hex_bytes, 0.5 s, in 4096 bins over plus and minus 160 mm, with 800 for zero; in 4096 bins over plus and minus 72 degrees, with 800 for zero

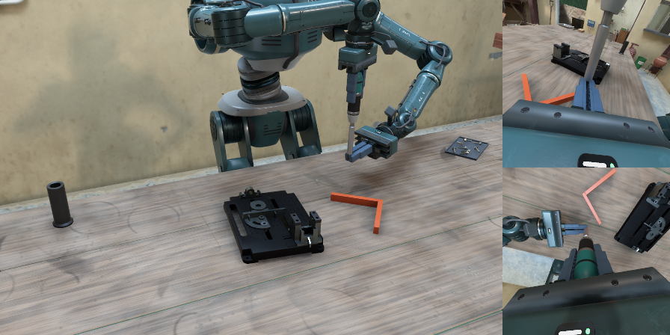R 254 382 1136, 1 100 0, -61 0 -79, 30. L 262 550 1141, -78 18 -60, -61 0 79, 4. Base. Camera 655, 0 45 89, 100 0 0

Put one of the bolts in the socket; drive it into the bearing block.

7FF8087BF800800800FFF8007FE7FB7FF808801FF6800800800
